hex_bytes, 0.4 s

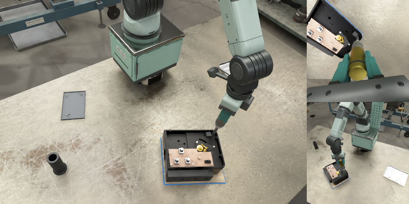R 280 586 411, 9 99 8, 57 -12 81, 33. Camera 829, 6 80 60, 100 -8 0

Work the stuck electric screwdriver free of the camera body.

7ED84B7F9863829803FDE
